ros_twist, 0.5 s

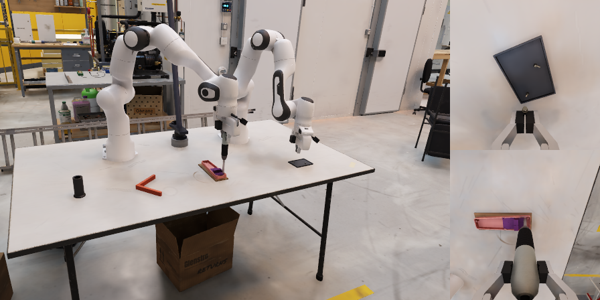R 493 37 210, 0 0 -100, 100 0 0, 30. L 484 495 74, 1 -7 -100, 94 -34 3, 2. Camera 1811 -700 746, -81 45 -37, 47 88 5

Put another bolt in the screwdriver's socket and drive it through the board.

right_twist: {linear: {x: 0.000, y: 0.000, z: 0.000}, angular: {x: 0.00, y: 0.00, z: 0.00}}
right_gripper: {position: 0.020}
left_twist: {linear: {x: -0.008, y: -0.118, z: 0.019}, angular: {x: -0.31, y: 0.24, z: 1.05}}
left_gripper: {position: 0.000}
